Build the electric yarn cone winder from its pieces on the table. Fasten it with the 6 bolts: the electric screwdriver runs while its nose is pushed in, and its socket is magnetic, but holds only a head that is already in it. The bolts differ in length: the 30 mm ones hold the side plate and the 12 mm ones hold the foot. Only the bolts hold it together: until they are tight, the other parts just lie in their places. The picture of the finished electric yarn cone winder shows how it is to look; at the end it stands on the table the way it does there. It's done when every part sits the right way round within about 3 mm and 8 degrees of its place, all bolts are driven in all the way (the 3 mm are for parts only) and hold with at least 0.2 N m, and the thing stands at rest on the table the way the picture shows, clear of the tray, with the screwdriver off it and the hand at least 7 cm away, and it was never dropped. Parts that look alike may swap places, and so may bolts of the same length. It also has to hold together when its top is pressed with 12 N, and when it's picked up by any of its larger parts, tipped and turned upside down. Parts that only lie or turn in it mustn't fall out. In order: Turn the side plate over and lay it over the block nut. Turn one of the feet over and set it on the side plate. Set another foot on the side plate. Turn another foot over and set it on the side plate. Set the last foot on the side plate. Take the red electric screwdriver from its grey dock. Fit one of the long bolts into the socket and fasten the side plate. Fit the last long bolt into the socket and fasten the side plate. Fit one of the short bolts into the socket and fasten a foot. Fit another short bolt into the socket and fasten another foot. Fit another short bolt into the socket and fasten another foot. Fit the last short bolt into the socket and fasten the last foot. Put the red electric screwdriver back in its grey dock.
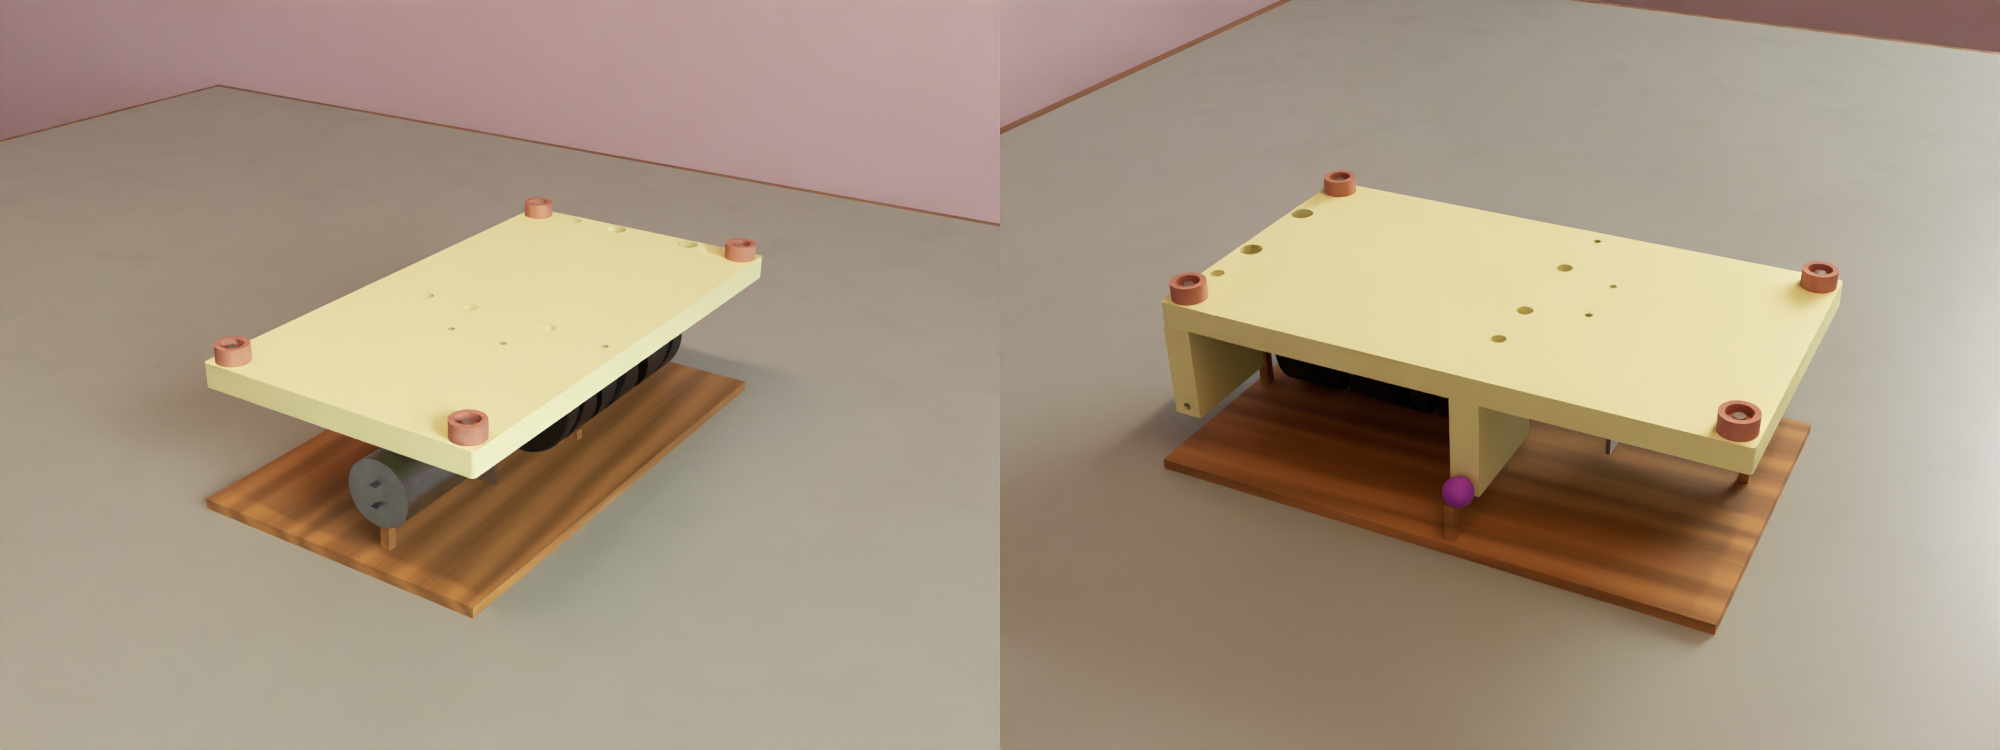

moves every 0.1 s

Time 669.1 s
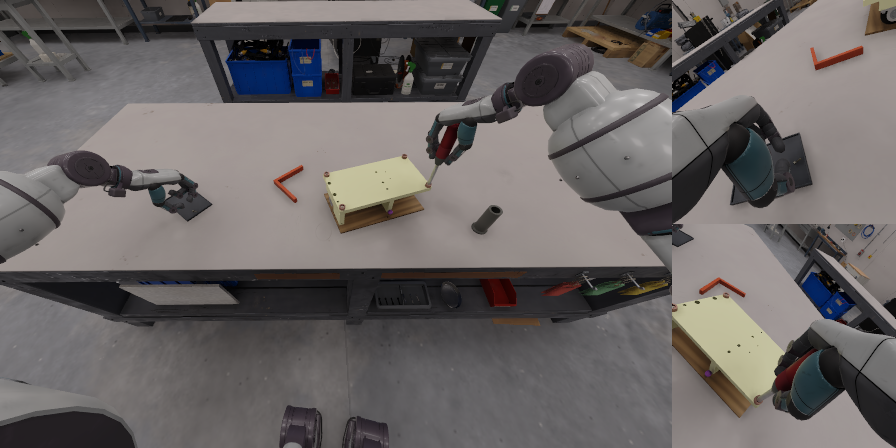C554 R572597384502600500441501581021t520536653i534577655m509577654e642581273 L374641378510599496452502412003t524459634i526425636m508446593e330570250 E508554

hold
hold
hold
R499502501
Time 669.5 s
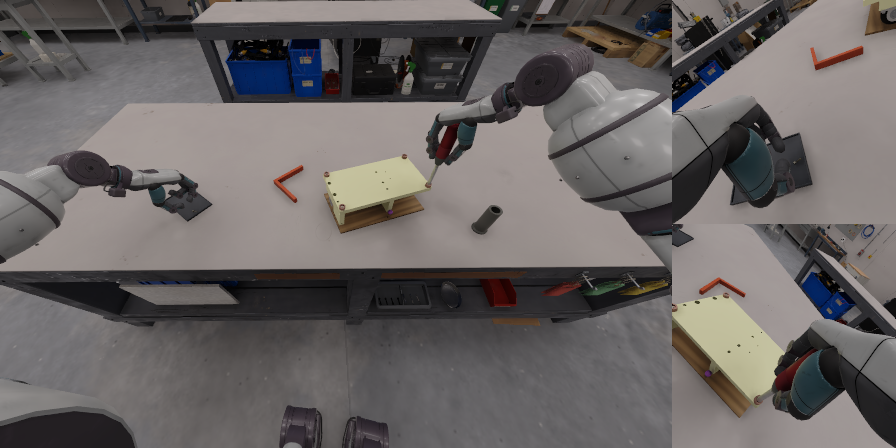C554 R572597384502600500441501581021t520536653i534577655m509577654e642581273 L374641378510599496452502412003t524459634i526425636m508446593e330570250 E508554

R499501501
R499501501
hold
hold
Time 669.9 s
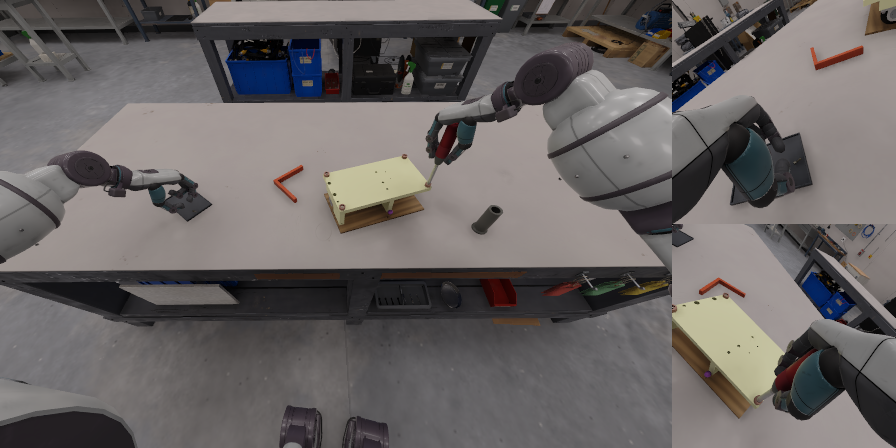C554 R571597384502600500441501581021t520536653i534577655m509577654e641580273 L374642378510599496452502412003t524459634i526425636m508446593e330570250 E508554

hold
hold
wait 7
Ri498486495
hold
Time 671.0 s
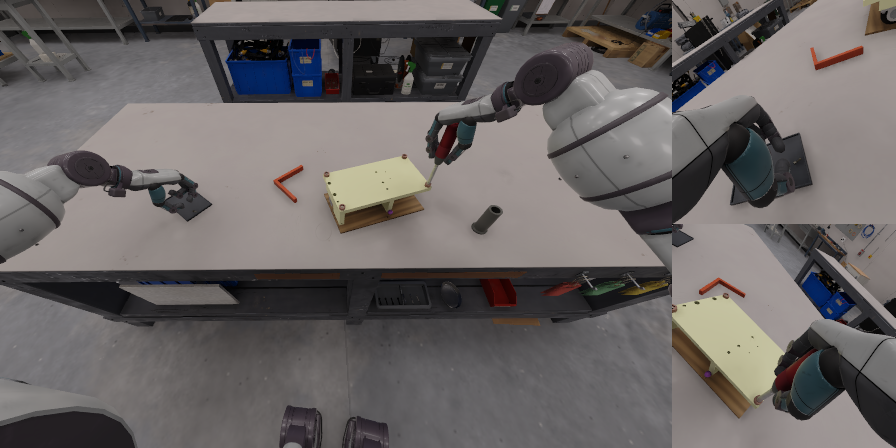C554 R571597384502600500441501581021t520536653i534577655m509577654e641581273 L374642378510599496452502412003t524459634i526425636m508446593e330570250 E508554

R499501500
R499502500
R499504500
R499506500
R499507500
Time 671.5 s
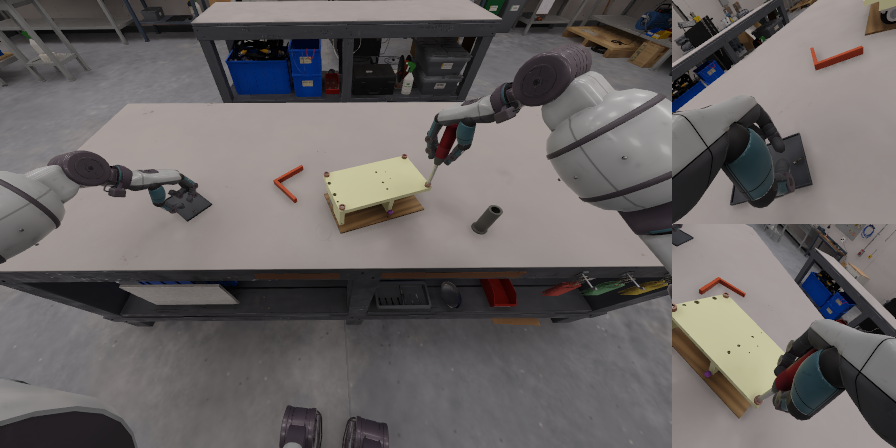C554 R571598384502600500441501581021t520536653i534577655m509577654e641581273 L374641378510599496452502412003t524459634i526425636m508446593e330570250 E508554

R499507500
R500508499
hold
hold
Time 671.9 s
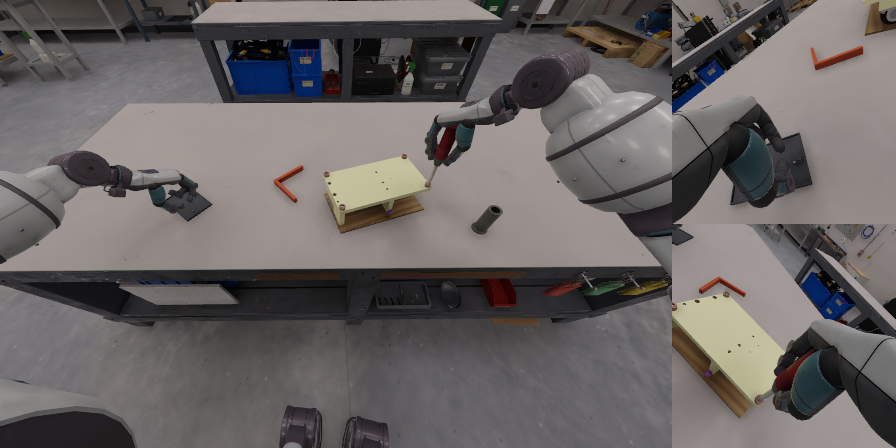C554 R571598384502600501441501581021t520536653i534577655m509577654e642581273 L374642378510599496452502412003t524459634i526425636m508446593e330570250 E508554

Rt505526492
hold
R499507500
hold
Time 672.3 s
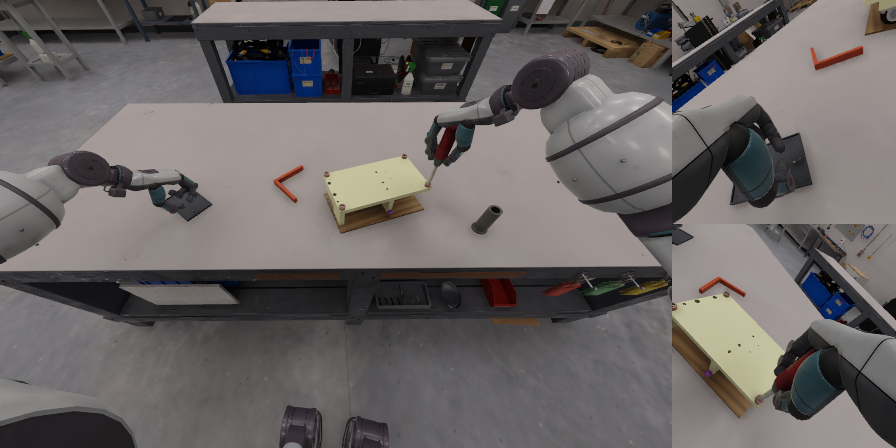C554 R571599384502600501441501581021t520536653i534577654m509577654e642581273 L374642378510599496452502412003t524459634i526425636m508446593e330570250 E508554

hold
hold
R500506500
R501506500
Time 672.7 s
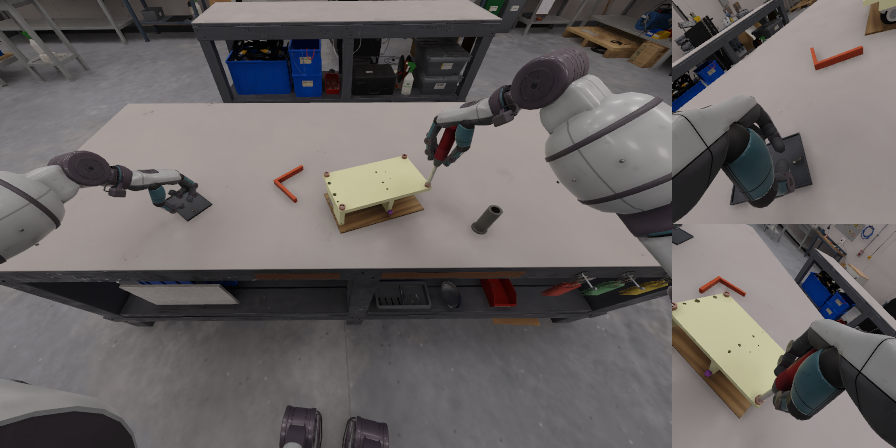C554 R571599384502600501441501581021t520536653i534577654m509577654e642581273 L374642378510599496452502412003t524459634i526425636m508446593e330570250 E508554

R501506501
Rt506527491
R499506501
hold
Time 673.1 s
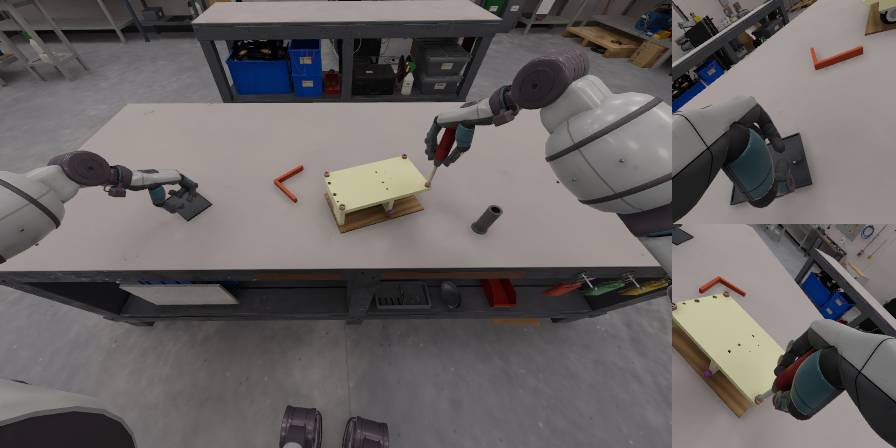C554 R571599384502600501441501581021t520536653i534577654m509577654e641581273 L374641378510599496452502412003t524459634i526425636m508446593e330570250 E508554

R498506500
hold
R498506499
R499506499
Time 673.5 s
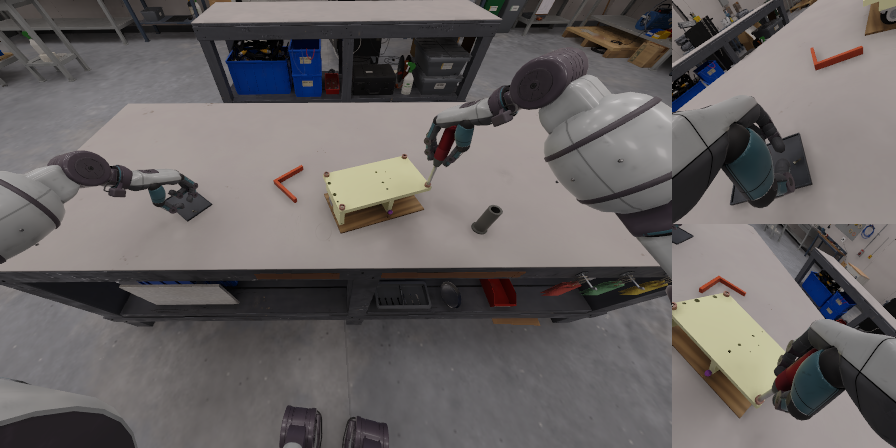C554 R571599384503600501441501581021t520536653i534577654m509577654e641581273 L374641378510599496452502412003t524459634i526425636m508446593e330570250 E508554

hold
R500506500
hold
hold
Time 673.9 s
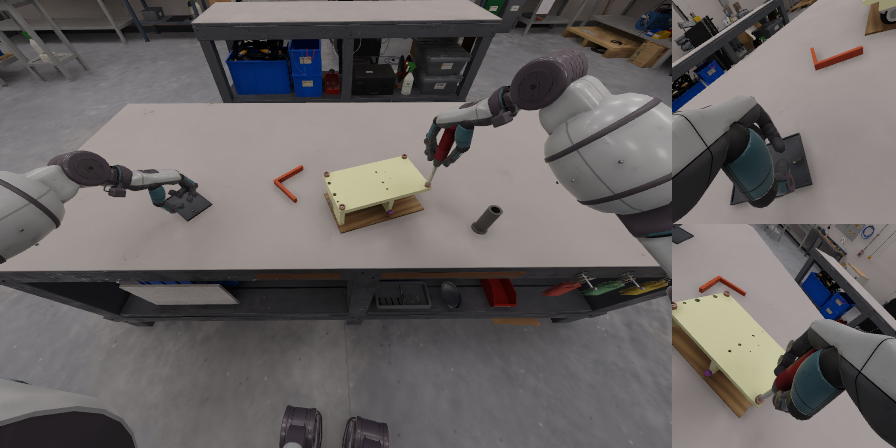C554 R571599384503600501441501581021t520536653i534577654m509577654e641581273 L374641378510599496452502412003t524459634i526425636m508446593e330570250 E508554

hold
hold
hold
hold
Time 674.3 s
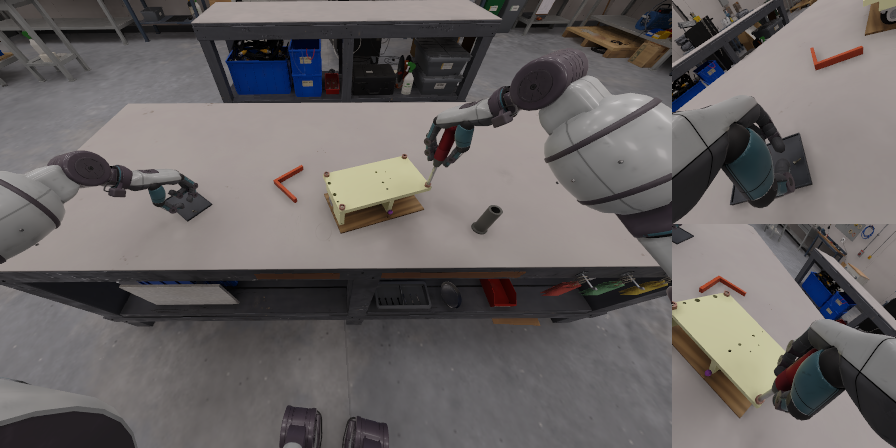C554 R571599384503600501441501581021t520536653i534577654m509577654e641581273 L374641378510599496452502412003t524459634i526425636m508446593e330570250 E508554

hold
hold
hold
hold
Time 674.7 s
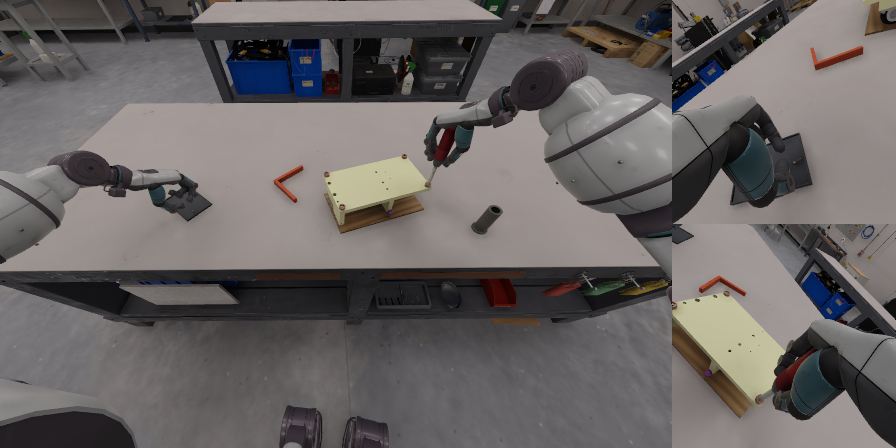C554 R571599384503600501441501581021t520536653i534577654m509577654e641581273 L374641378510599496452502412003t524459634i526425636m508446593e330570250 E508554

hold
Re497506499
hold
hold
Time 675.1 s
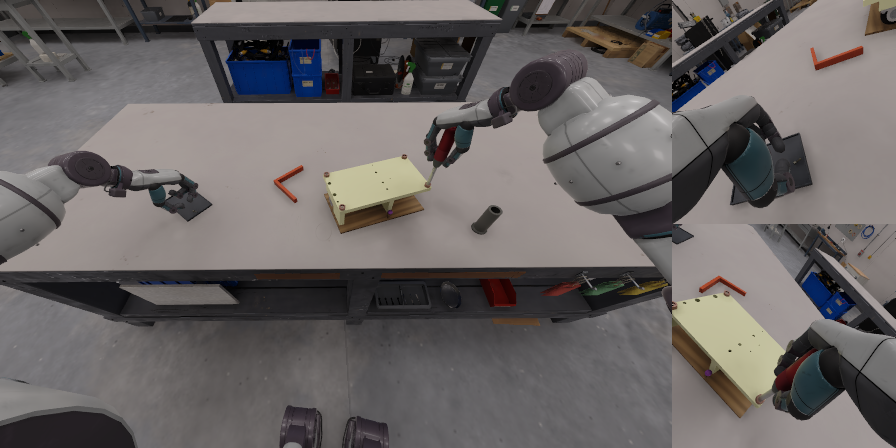C554 R571600384502600501441501581021t520536653i534577654m509577654e641583273 L374642378510599496452502412003t524459634i526425636m508446593e330570250 E508554

hold
hold
hold
hold
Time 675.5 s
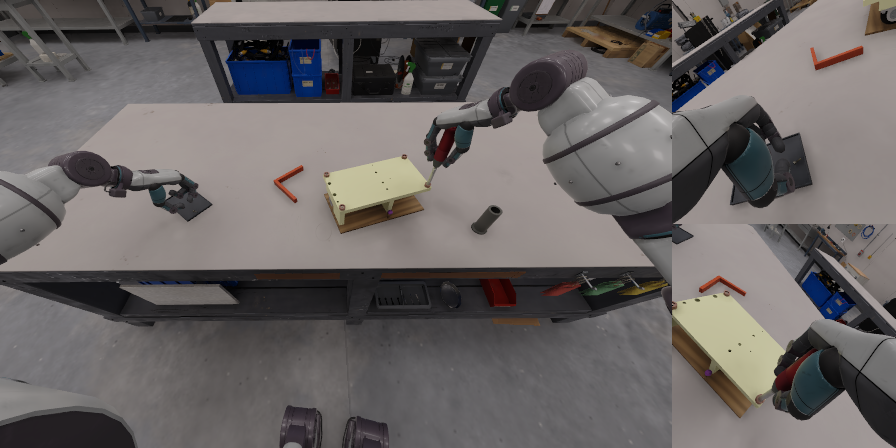C554 R571600384502600501441501581021t520536653i534577654m509577654e641583273 L374642378510599496452502412003t524459634i526425636m508446593e330570250 E508554

hold
Rt510527492
Rt514527492i497489497
Ri497488496
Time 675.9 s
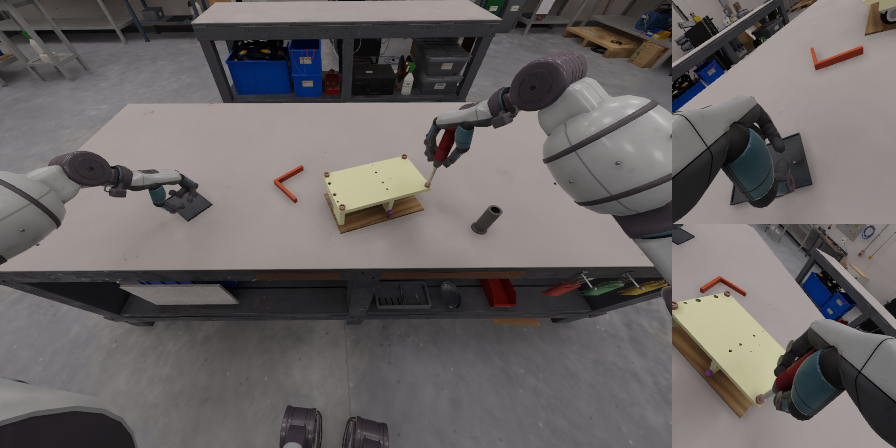C554 R571600384502600501441501581021t519535653i534577654m509578654e641583273 L374642378510599496452502412003t524459634i526425636m508446593e330570250 E508554

Rt508527491i497487496
hold
hold
hold
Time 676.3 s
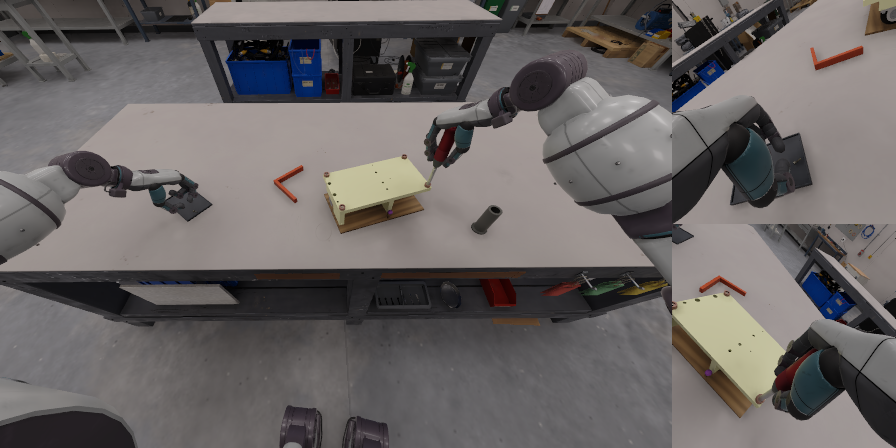C554 R571600384502600501441501581021t520535653i534577655m509577654e641583273 L374642378510599496452502412003t524459634i526425636m508446593e330570250 E508554

hold
hold
hold
hold
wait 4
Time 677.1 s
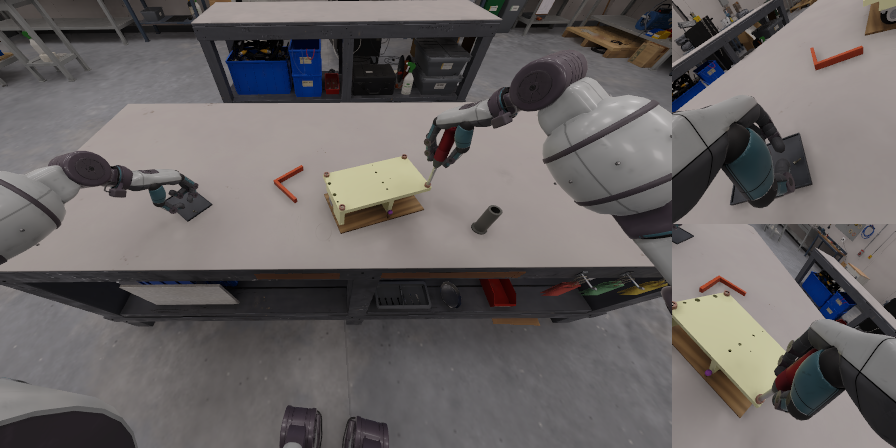C554 R571600384502600501441501581021t520536653i534577655m509577654e641583273 L374642378510599496452502412003t524459634i526425636m508446593e330570250 E508554

hold
hold
hold
hold
hold
hold
hold
hold
hold
Rt506527491
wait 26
Rt505527491
Rm499493497
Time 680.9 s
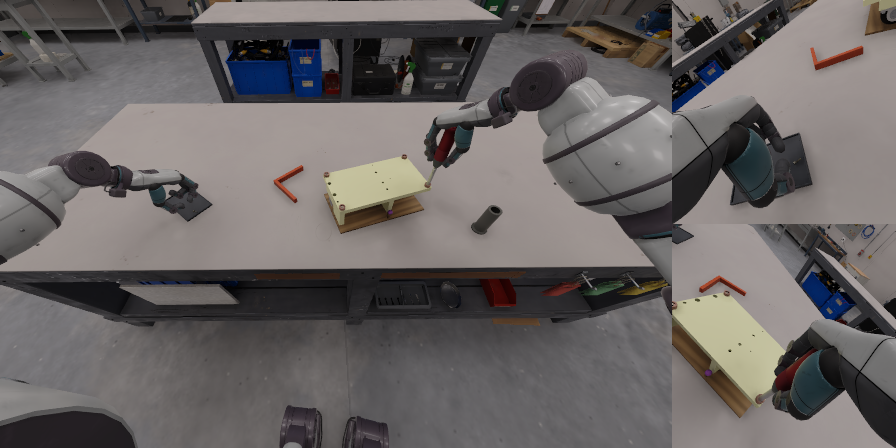C554 R571600384502600501441501581021t520536653i534577655m509577654e641583273 L374642378510599496452502412003t524459634i526425636m508446593e330570250 E508554

hold
hold
Rm500493498
hold
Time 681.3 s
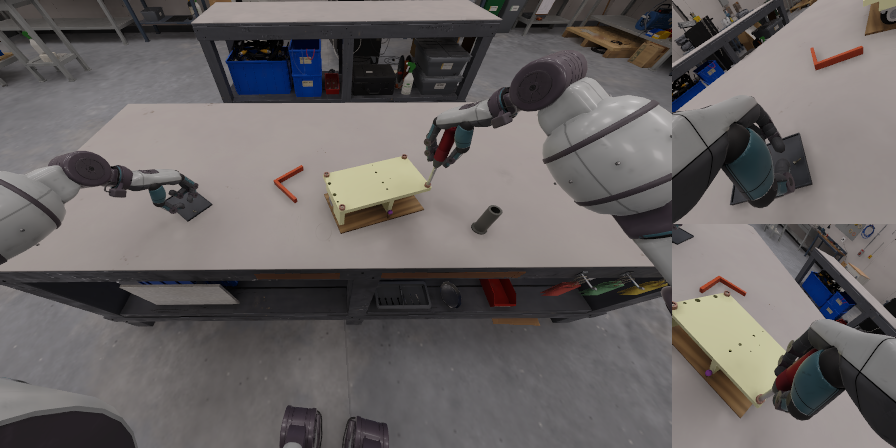C554 R571600384502600500441501581021t520536653i534577655m508577653e641583273 L374642378510599496452502412003t524459634i526425636m508446593e330570250 E508554

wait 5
Ri498486495
hold
hold
hold
hold
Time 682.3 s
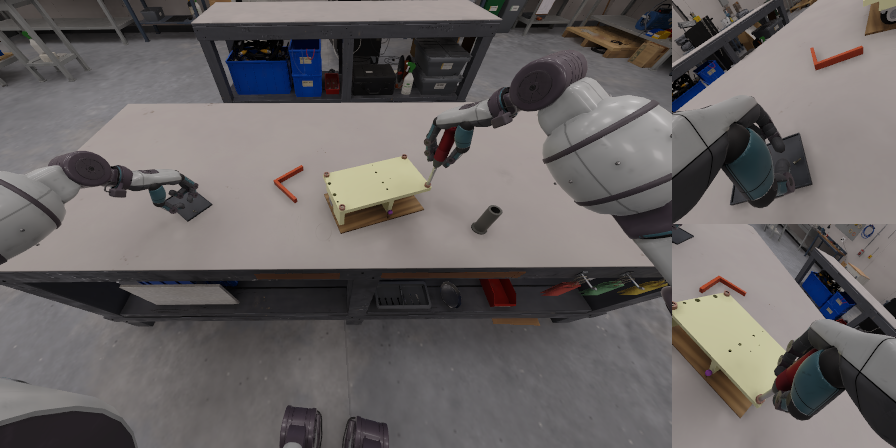C554 R571600384502600500441501581021t520536653i534577654m508577654e641583273 L374642378510599496452502412003t524459634i526425636m508446593e330570250 E508554

hold
hold
hold
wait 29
L501503500500501500500
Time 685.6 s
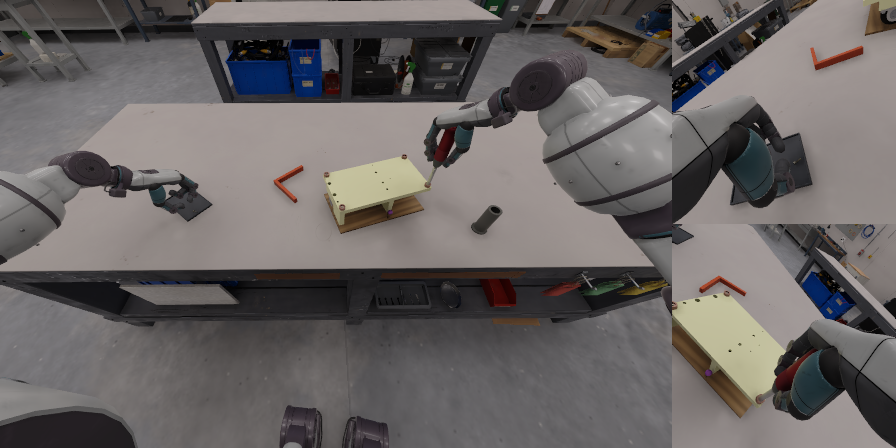C554 R571600384502600500441501581021t520536653i534577654m508577654e641583273 L374642378510599496452502412003t524459634i526425636m508446593e330570250 E508554

L503505499500503500500
R499504500 L505510498500505500500
L507514498500506500500
L507516498500506500500
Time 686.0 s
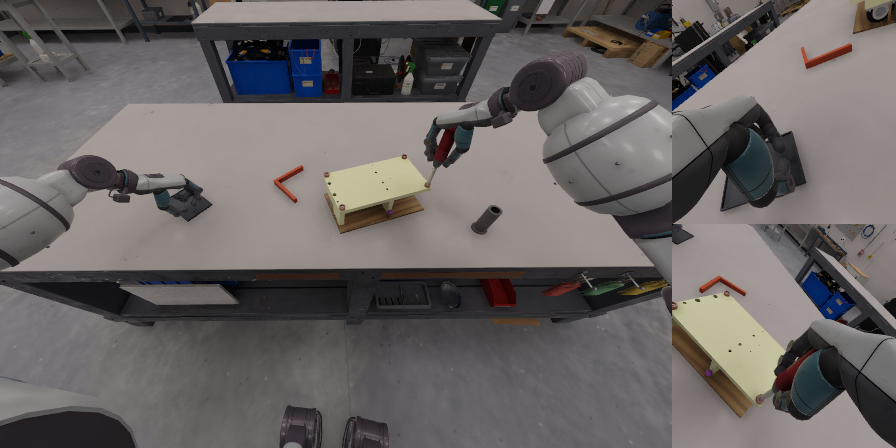C554 R571600384502600500441501581021t520536653i534577654m508577654e641583273 L377646377510599496446502416003t524459634i526425636m508446593e331574251 E508554

L505513499500504500500
L502511499
L500509499
L500506500
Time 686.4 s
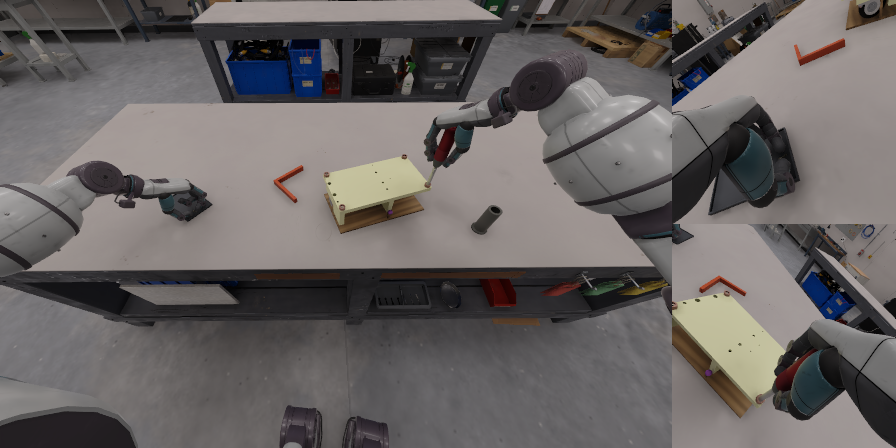C554 R571600384502600500441501581021t520536653i534577654m508577654e641583273 L377650377510599495444502417003t524459634i526425636m508446593e333578251 E508554

hold
Ri497486495
R499505500t506527491 Lt500499500
hold
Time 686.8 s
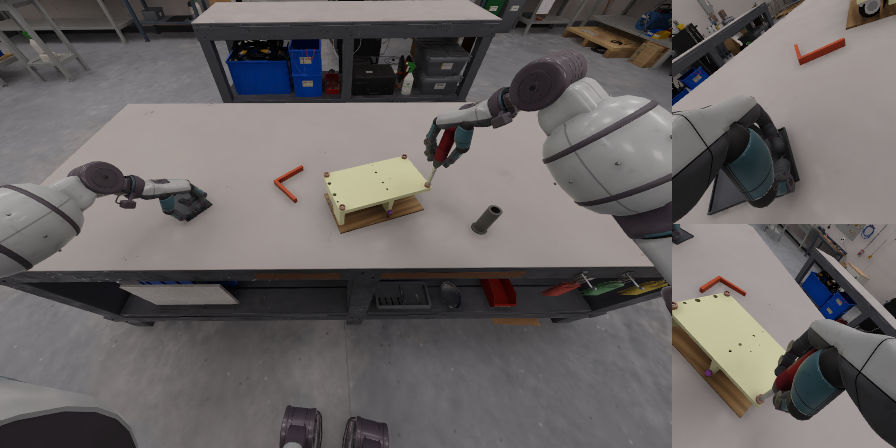C554 R571600384502600500441501581021t520536653i534577654m508577654e641583273 L377650377510599495444502417003t524458633i526425636m508446593e333578251 E508554

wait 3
Lt500498500i500503500
Lt500496500i501505500
Lt500496500i501505500
L500501500t500496500i501505500
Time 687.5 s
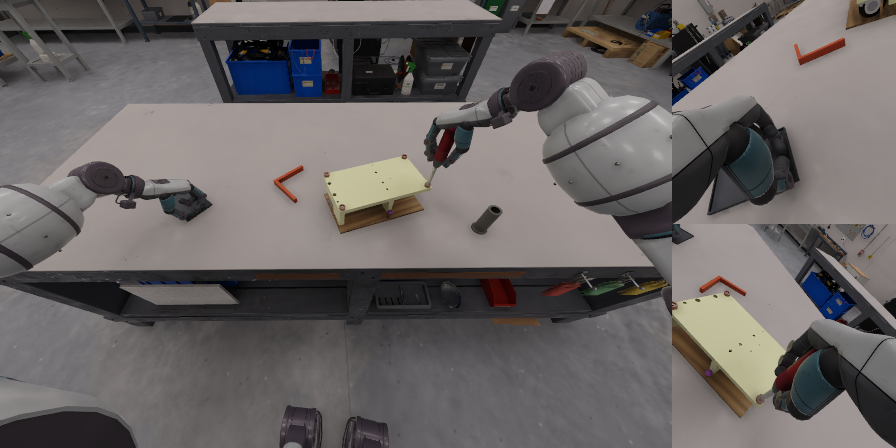C554 R571600384502600501441501581021t520536653i534577654m508577654e641583273 L377650377510599495444502417000t524454633i527429636m508446593e333578251 E508554

Lt500497500i500505500
L500502500t500497500i500505500
Lt500496500
L500501501t500499500i500501500
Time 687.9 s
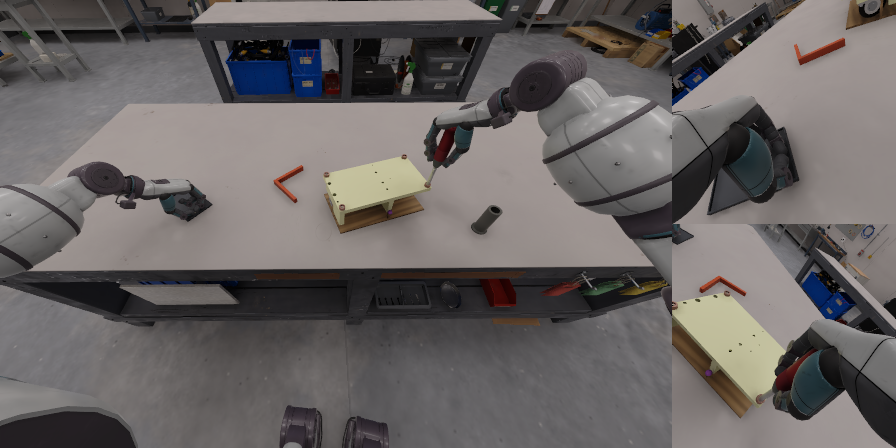C554 R571600384502600501441501581021t520536653i534577654m508577654e641583273 L377650377510599496444502417000t524451633i528434636m508446593e333578251 E508554

Lt500499499i500502499m500500499
Lt501497498i501504498m500500497
Li501505498m500501496
L500501500i501504498m500500496
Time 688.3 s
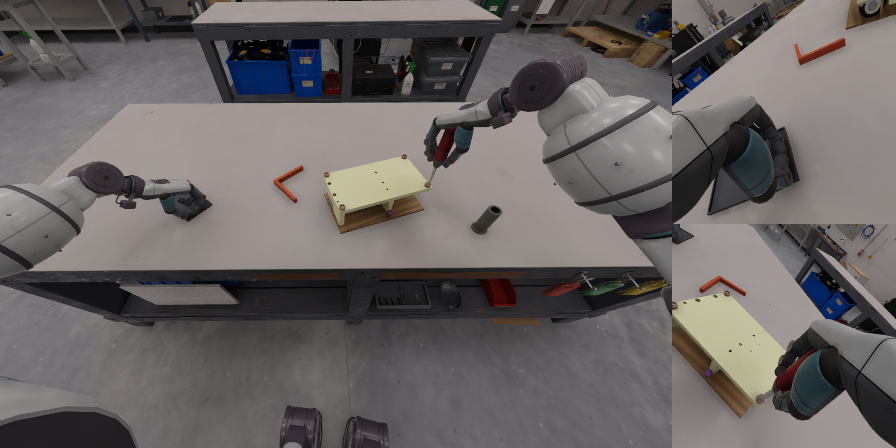C554 R571600384502600500441501581021t520536653i534577654m508577654e641583273 L377650377510599495444502417000t524451633i528435635m508446590e333578251 E508554

Lm500500496
L500502500m500500496
Lm500500497
L500501500
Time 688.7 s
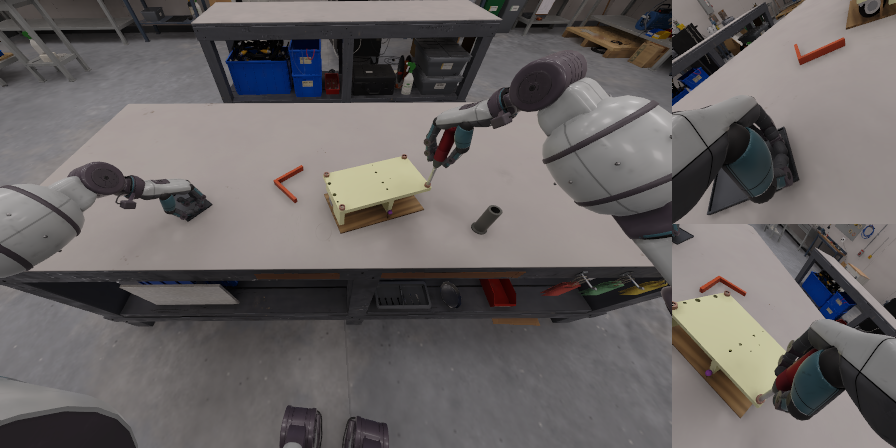C554 R571600384502600501441501581021t520536653i534577654m508577654e641583273 L377650377510599495444502417000t525451633i528435635m508446585e333578251 E508554

hold
hold
L500501501
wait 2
Le508522496
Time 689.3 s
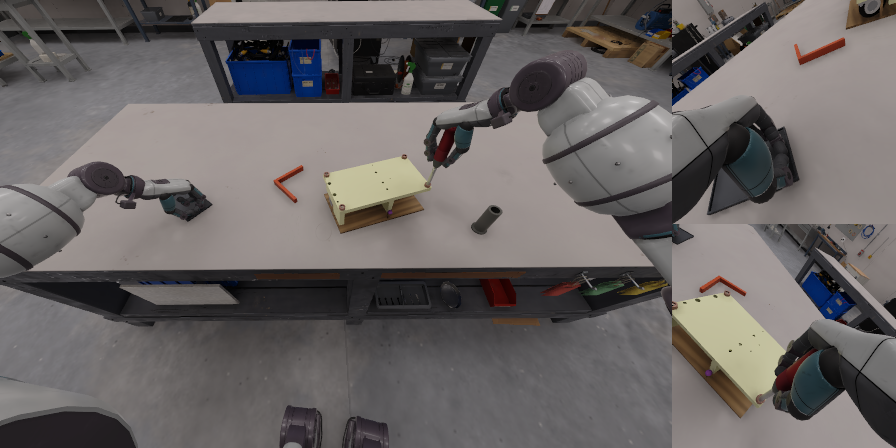C554 R571600384502600501441501581021t520536653i534577654m508577654e641583273 L377650377510599495444502417000t525451633i528435635m508446585e333578251 E508554

L500500500m500499499
L500497500
L498492501500499501500t500497499i500503499m500499498
L499493502500492500500m500500497
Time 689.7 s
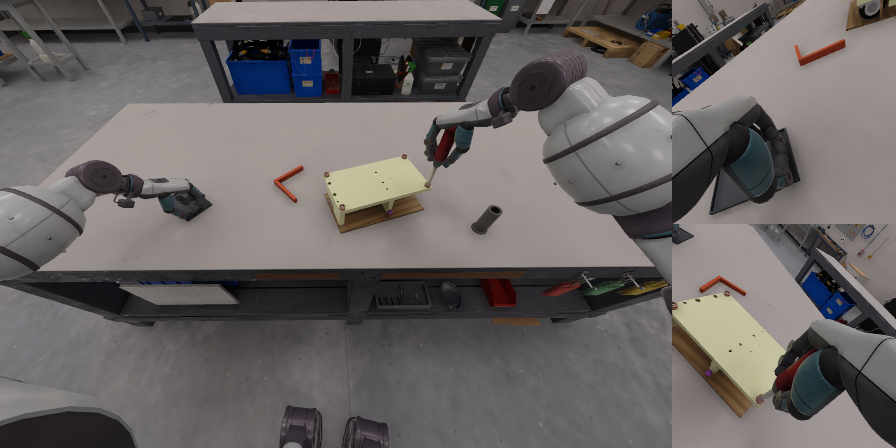C554 R571600384502600500441501581021t520536653i534577654m508577654e641583273 L377649377510599495444502417000t524451633i528435635m508445584e335582250 E508554

L498496502500484500500
L498499502500478500500
L498500502500476500500
L498500502500475500500
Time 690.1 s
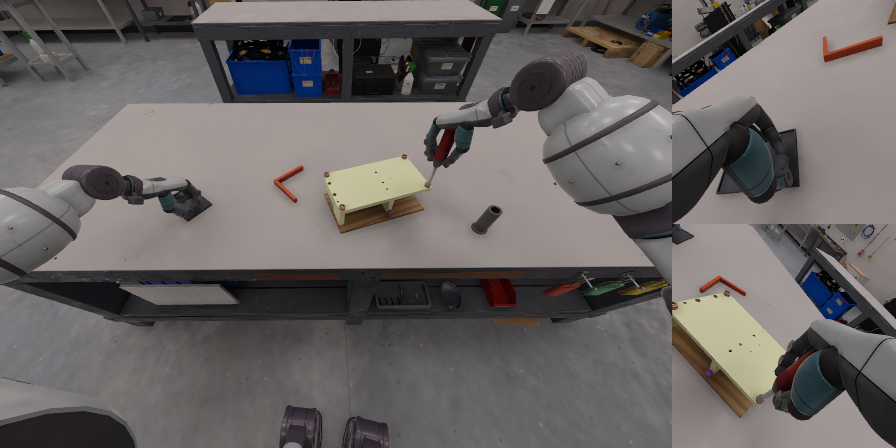C554 R571600384502600500441501581021t520536653i534577654m508577654e641583273 L376648378511599498469501405000t524451633i528435635m508445581e332578247 E508554

L498501502500474500500m500500501e502509490
L498501502500474501500i500502499
L499501502500474501500
L499500502501474501500
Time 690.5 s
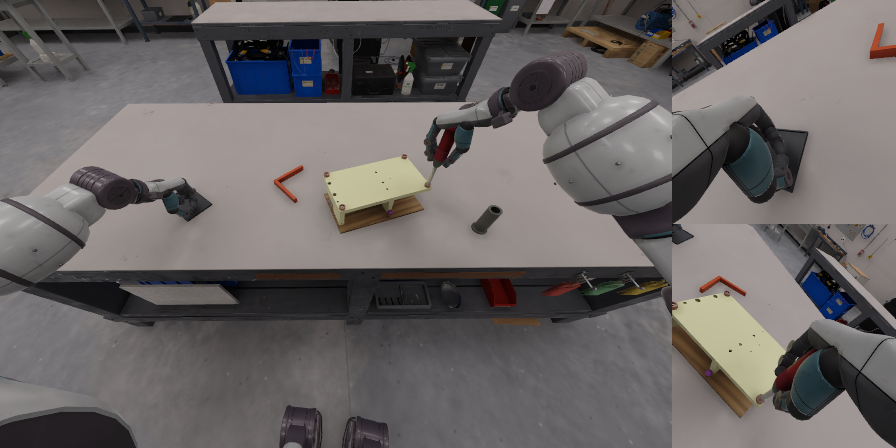C554 R571600384502600500441501581021t520536653i534577654m508577654e641583273 L376648378511599501504501400000t524451633i528435635m508445582e334584243 E508554

L498500502501473501500
L498501502500473501500
L498500503500474501500
L499500503500474501500m500500501
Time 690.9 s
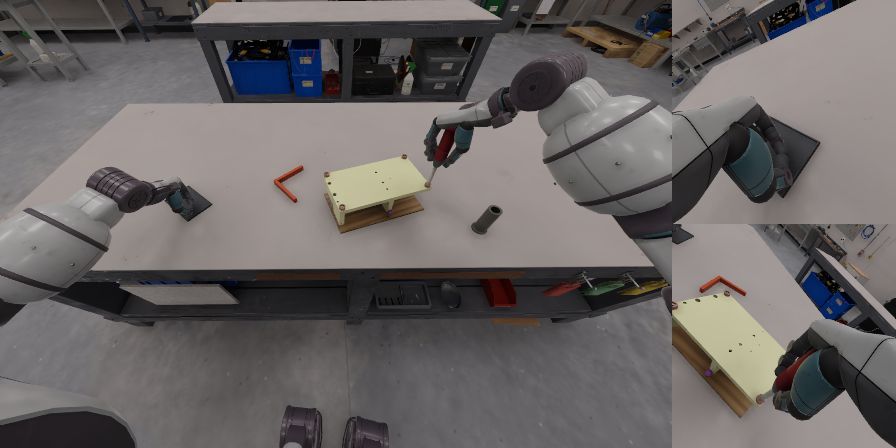C554 R571600384502600501441501581021t520536653i534577654m508577654e641583273 L375648379510599506540501408000t524451633i528435635m508445582e340596243 E508554

L499500503499474501500
Rt505527491 L498501502499474501500
L498501502499474501500
L498501502499474501500
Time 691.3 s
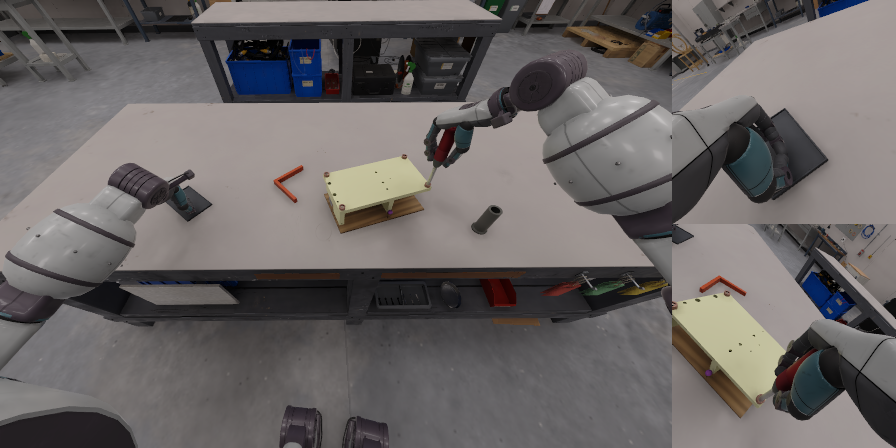C554 R571600384502600500441501581021t520536653i534577654m508577654e641583273 L374647380508599510570501429000t524451633i528435635m508445583e348607248 E508554

L499501502499474501500
L499501503499474501500e522519525
L500502503499476501500
L500503503499481501500
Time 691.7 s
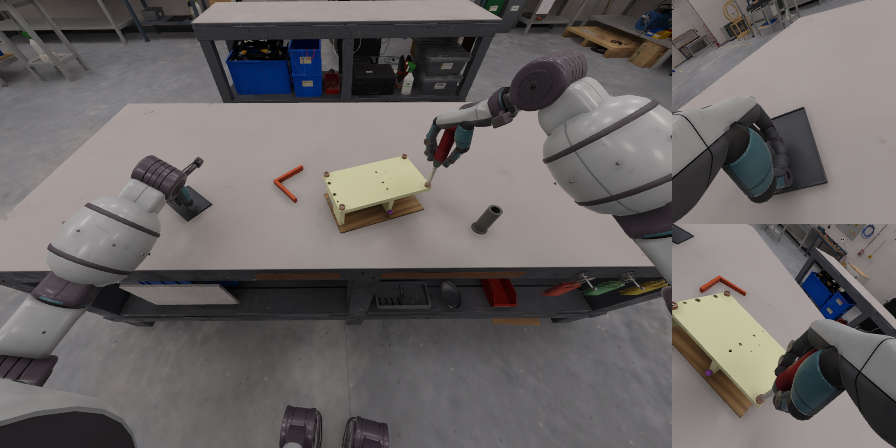C554 R571599384502600500441501581021t520536653i534577654m508577654e641583273 L373647381504599512590501457000t524451633i528435635m508445583e357615256 E508554

L501506501498487501500
L501507501
L502508501
L501506501t500499500i500501500
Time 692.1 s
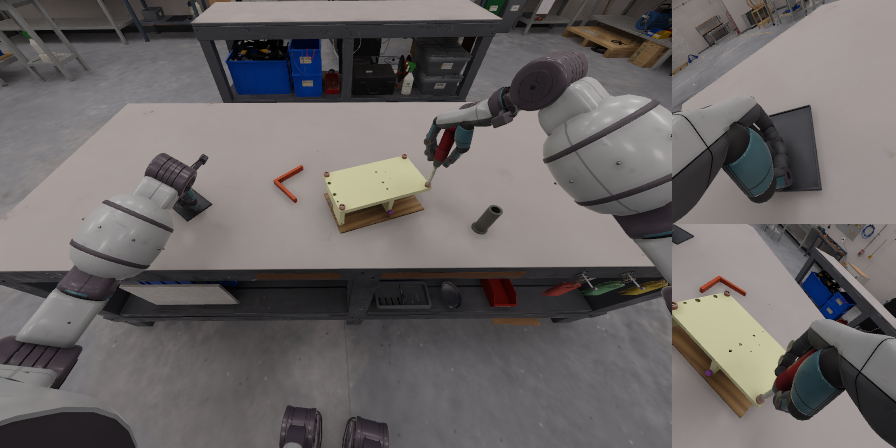C554 R571599384502600500441501581021t520536653i534577654m508577654e641583273 L373649382502599511595501468000t524451633i528435635m508445583e361618259 E508554

Lt500501500i500499500
hold
Lt500502500i500498500
hold
